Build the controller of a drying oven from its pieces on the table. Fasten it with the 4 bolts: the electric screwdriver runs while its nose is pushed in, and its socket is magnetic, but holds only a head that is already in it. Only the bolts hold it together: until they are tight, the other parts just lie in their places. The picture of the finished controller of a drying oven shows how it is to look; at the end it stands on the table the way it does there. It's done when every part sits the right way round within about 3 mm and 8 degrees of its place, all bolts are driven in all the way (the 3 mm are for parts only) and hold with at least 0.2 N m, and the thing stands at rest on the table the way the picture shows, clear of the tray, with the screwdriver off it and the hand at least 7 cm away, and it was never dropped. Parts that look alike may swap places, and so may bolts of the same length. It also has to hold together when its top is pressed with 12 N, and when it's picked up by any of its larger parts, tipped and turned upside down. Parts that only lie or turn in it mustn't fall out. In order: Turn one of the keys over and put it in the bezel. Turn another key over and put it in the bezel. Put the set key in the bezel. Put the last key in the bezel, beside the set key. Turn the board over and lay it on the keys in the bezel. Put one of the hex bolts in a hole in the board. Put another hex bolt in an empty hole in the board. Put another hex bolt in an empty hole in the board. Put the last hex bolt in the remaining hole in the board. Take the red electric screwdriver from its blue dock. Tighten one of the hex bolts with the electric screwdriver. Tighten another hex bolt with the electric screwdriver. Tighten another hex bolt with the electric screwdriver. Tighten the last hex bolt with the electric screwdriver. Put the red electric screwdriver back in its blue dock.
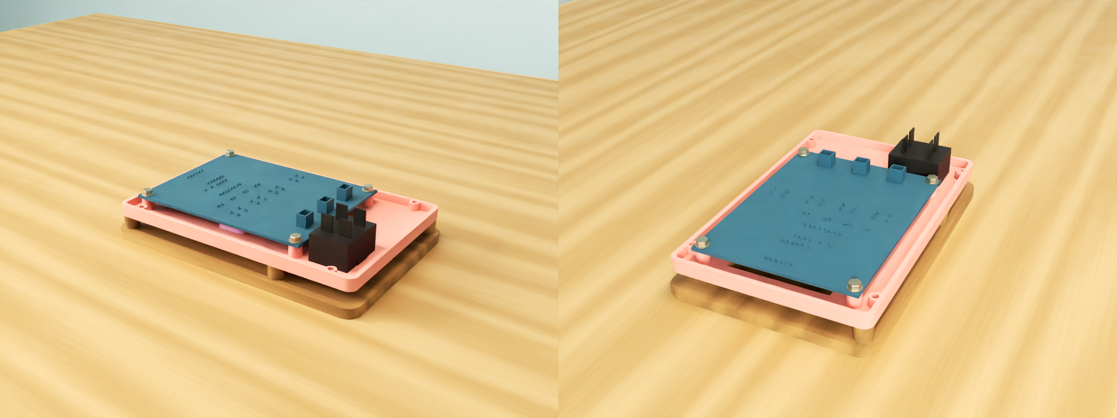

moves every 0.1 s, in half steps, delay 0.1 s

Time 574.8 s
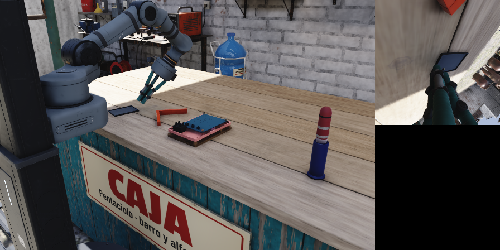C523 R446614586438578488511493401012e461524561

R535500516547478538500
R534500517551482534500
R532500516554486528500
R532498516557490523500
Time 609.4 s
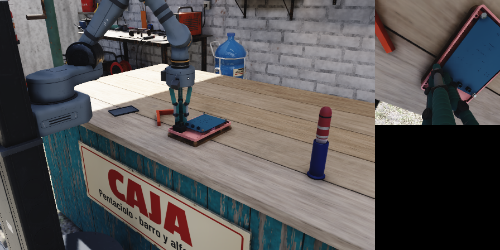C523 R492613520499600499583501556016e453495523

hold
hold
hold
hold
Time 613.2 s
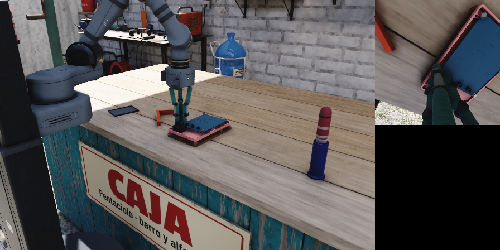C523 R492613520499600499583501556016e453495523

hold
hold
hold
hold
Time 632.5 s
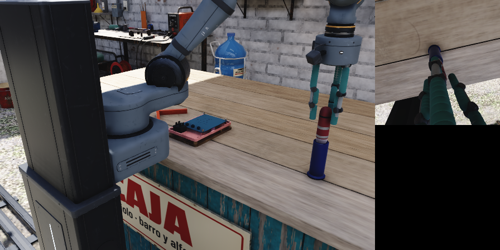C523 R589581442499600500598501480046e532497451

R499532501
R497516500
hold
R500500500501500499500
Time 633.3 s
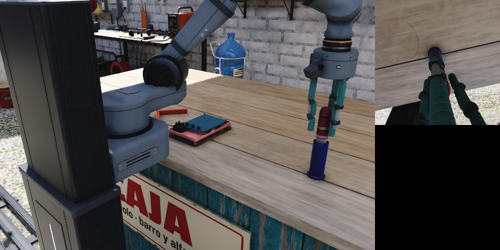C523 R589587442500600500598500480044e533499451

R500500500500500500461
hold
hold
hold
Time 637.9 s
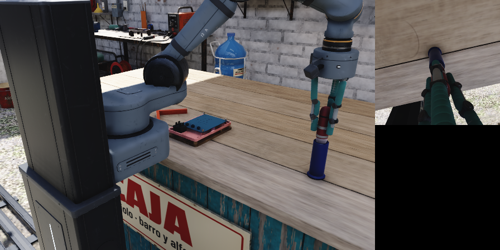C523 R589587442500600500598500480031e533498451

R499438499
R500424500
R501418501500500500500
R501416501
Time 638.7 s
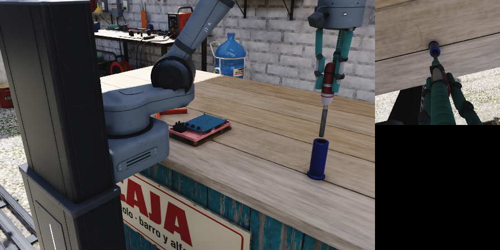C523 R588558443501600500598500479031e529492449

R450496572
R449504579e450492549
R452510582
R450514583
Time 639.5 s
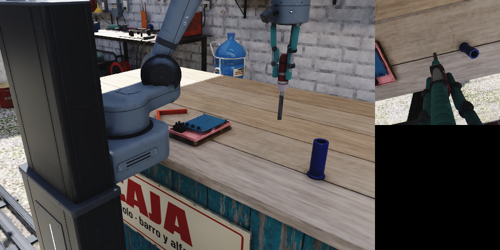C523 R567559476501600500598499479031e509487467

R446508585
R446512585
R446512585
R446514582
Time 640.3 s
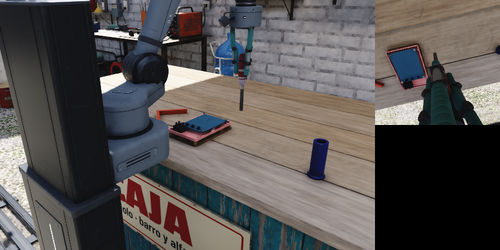C523 R544565513500600500598500479031e494487482

R465522558
R474526540
R483528523
R491524508
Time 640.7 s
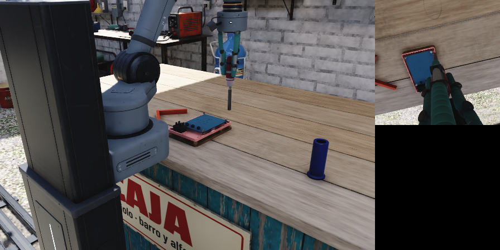C523 R537569525500600500598499479031e490490489

R496516501
hold
hold
hold
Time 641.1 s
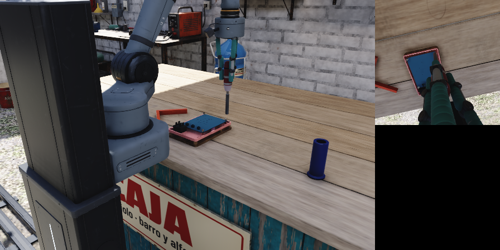C523 R535574527500600500598500480031e490490490

hold
hold
hold
hold
R500500500
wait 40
R497502497
R494506497
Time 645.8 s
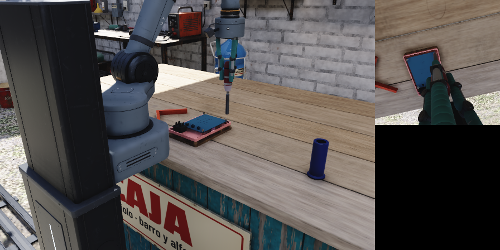C523 R535574527500600500598500480031e490490490

R492510497501500499500
R493510496
R496508496
R499506499
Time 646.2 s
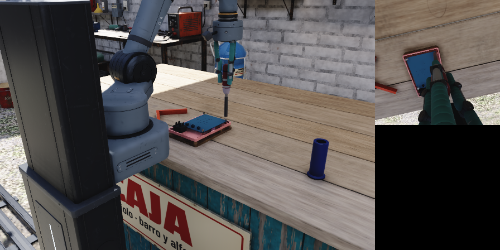C523 R534576526501600501598499480031e488490489

hold
hold
hold
hold
hold
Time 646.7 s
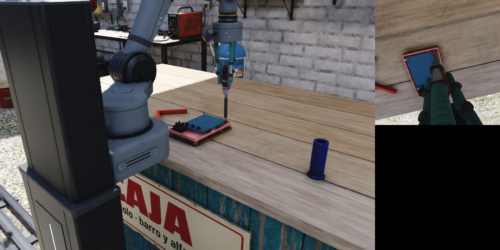C523 R533577526501600501598499480031e488490490

hold
R500500500
R500502500
R501504499
R501504499
R500504500
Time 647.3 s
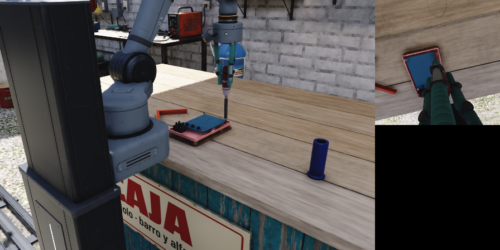C523 R534578526501600501598499480031e488490490

hold
R500502500
R500504500
R500506500
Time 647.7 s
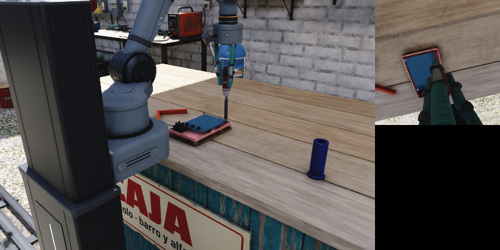C523 R534579526501600501598499480031e488490490

R500508500
R500508500
R501508499
R500508500
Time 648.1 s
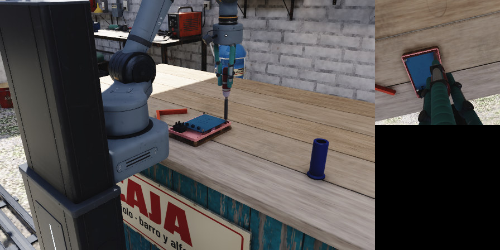C523 R534579526501600501598499480031e488490490

hold
R501508501
hold
R503508500
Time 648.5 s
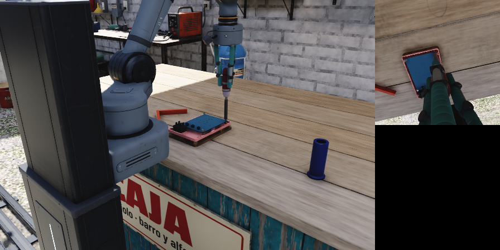C523 R534579526501600501598499480031e488490490

hold
hold
hold
hold
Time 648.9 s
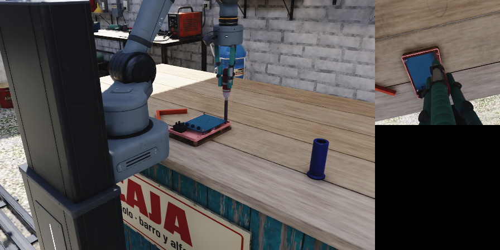C523 R534580526501600501598500480030e489490490

R500506500
hold
hold
R501506501
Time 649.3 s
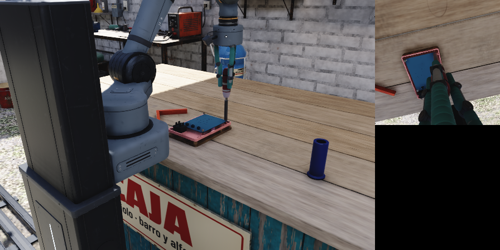C523 R534580526501600501598499480030e489490490

R503506500
hold
hold
R501506499
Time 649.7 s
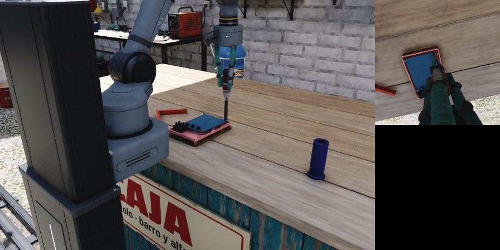C523 R534580526500600501598500480030e489490490

hold
R500508500
hold
hold
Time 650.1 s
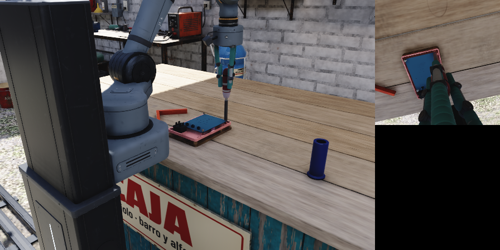C523 R534580526501600501598499480030e489490490

R501508499
hold
hold
hold
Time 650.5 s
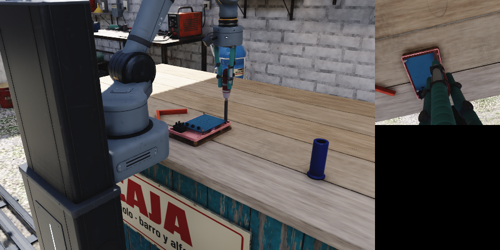C523 R534580526501600501598499480030e489490490

hold
hold
R500508500
hold
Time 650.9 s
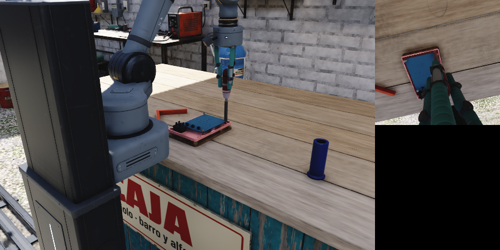C523 R534581526501600501598499480030e489490490

hold
hold
hold
hold
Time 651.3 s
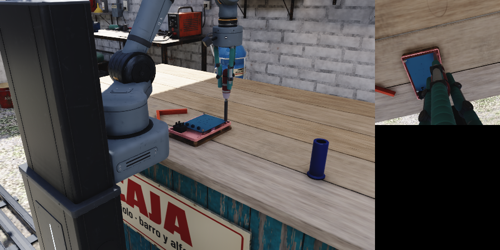C523 R534581526501600501598499480030e489490490

R500504500
hold
hold
hold
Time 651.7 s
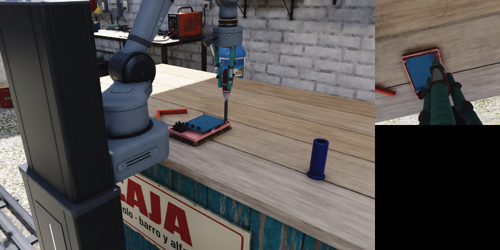C523 R534581526501600501598499480030e489490490

hold
hold
hold
hold
hold
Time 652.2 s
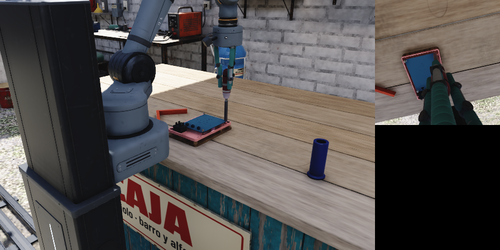C523 R534581526501600501598499480030e489490490

hold
hold
hold
hold
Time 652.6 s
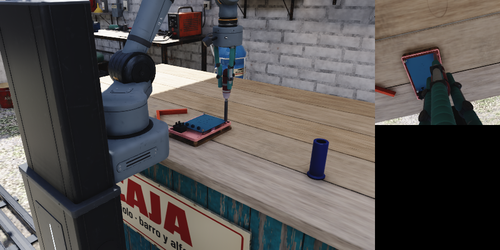C523 R534581526501600501598499480030e489490490

hold
hold
hold
hold
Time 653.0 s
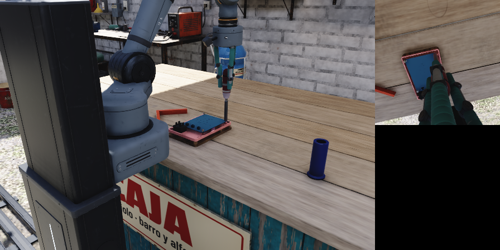C523 R534581526501600501598499480030e489490490

hold
hold
hold
hold
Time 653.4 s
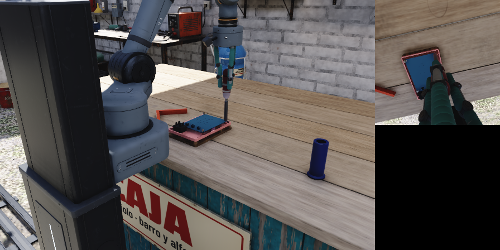C523 R534581526501600501598499480030e489490490

hold
hold
hold
R497504497500500500500
R492502494501500496500
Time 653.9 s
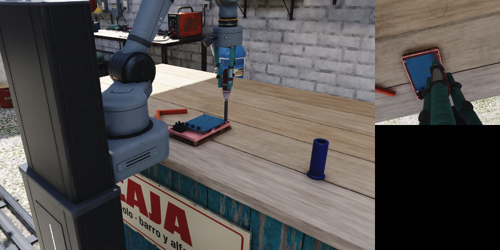C523 R534581526501600501598499480030e489490490

R480500491504500487500
R472500491506500480500
R467502490504500479500
R467506490504500479500
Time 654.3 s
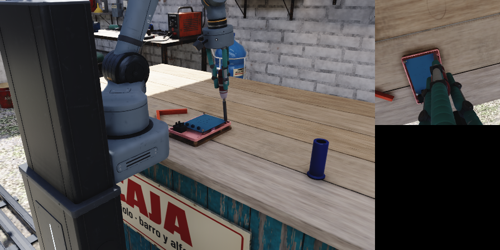C523 R529581525514599506597488479030e479487486

R466508489506502477500
R465508490506500477500
R467510490504500479500
R469510489504500479500
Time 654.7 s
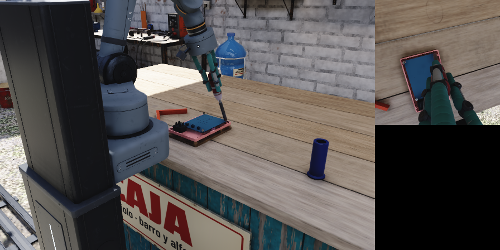C523 R523582523533594512593470478030e462484479

R472512489504500482500
R475510491504500487500
R484506496503500492500
R492500500501500496500
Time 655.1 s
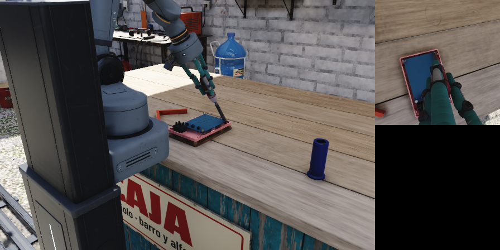C523 R517584521545588515588459476030e451483475

R499492501
R503488503
R503488503
R503490500
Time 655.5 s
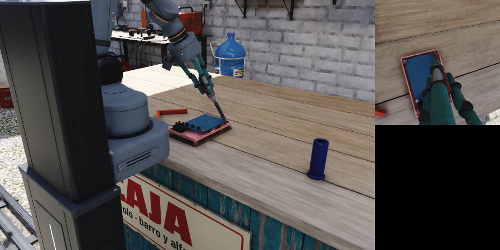C523 R517583521547587516587458476030e450483474

hold
hold
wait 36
R500496500
R499494499
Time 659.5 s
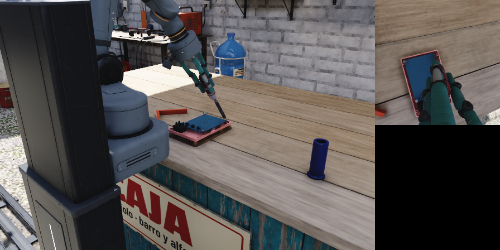C523 R517582521547587516587458476030e450483474

R496488499
R489480497497500506500
R480472494496500513500
R466468494493500521500
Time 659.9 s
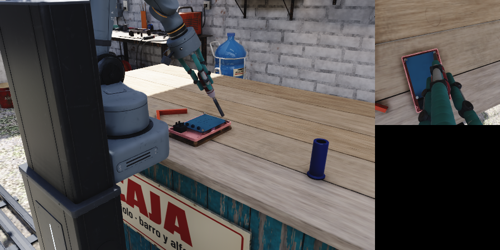C523 R515578521544589514588460477030e449482473

R449464494490500530500
R434466496490500535500
R429470497490500538500
R438482497489500534500
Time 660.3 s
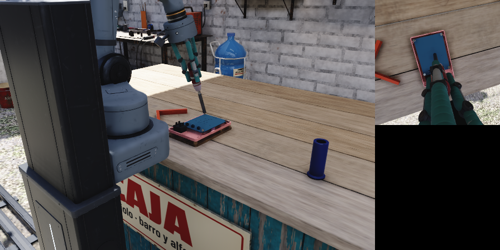C523 R505572519526596509595476478030e449482471

R448494498490500530500
R465508499494500520500
R479516499499500513500
R487518499499500507500
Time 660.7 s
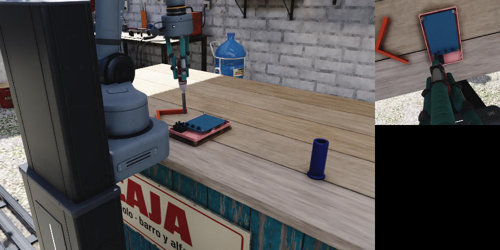C523 R494571519505600502598496479030e453482473

R496514499
R500508500
R500502500
hold
